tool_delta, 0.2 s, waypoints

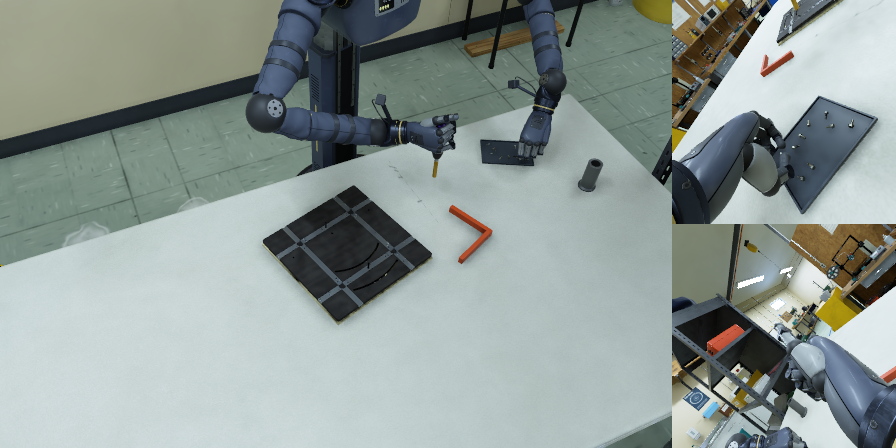R 311 1100 1259, 91 -14 39, 36 -18 -91, 0, tips 66 95 80, 21 34 65, 5 30 59, -11 26 54, -28 40 72. L 540 1357 1392, -2 100 -5, 42 6 91, 0, tips 18 -36 106, 18 -58 107, 6 -43 74, -10 -40 66, -21 -39 60. Base. Camera 1369, 0 77 64, 100 0 0

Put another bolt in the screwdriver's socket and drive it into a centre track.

R499501508501499500500t498501500i500500497m500503501r500502498l500501499 L502500500500501500501t500500500i500500500m500500499r500500500l500500500
